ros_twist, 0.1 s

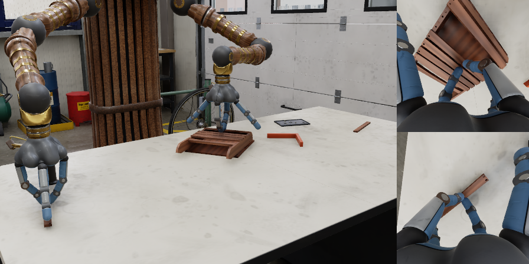R 765 -640 788, 0 0 -100, 23 97 0, 0, tips 0 -9 179, 133 0 167, 0 9 179, -135 0 167. L 598 96 839, 0 0 -100, -55 84 0, 7, tips 0 13 179, 144 0 159, 0 -14 179, -146 0 158. Base. Camera 1891 -872 1266, -80 53 -27, 55 83 -2

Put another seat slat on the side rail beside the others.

right_twist: {linear: {x: 0.004, y: 0.002, z: 0.079}, angular: {x: 0.00, y: 0.00, z: 0.00}}
right_gripper: {position: 0.000}
right_thumb: {thumb_x: 0.000, thumb_y: 0.000, thumb_z: 0.000}
right_index: {index_x: -0.015, index_y: 0.000, index_z: 0.006}
right_middle: {middle_x: 0.000, middle_y: 0.000, middle_z: 0.000}
right_ring: {ring_x: 0.000, ring_y: 0.000, ring_z: 0.000}
left_twist: {linear: {x: 0.000, y: 0.000, z: 0.000}, angular: {x: 0.00, y: 0.00, z: 0.00}}
left_gripper: {position: 0.007}
left_thumb: {thumb_x: 0.000, thumb_y: 0.000, thumb_z: 0.000}
left_index: {index_x: 0.000, index_y: 0.000, index_z: 0.000}
left_middle: {middle_x: 0.000, middle_y: 0.000, middle_z: 0.000}
left_ring: {ring_x: 0.000, ring_y: 0.000, ring_z: 0.000}
cmd_vel: {linear: {x: 0.000, y: 0.000}, angular: {z: 0.00}}
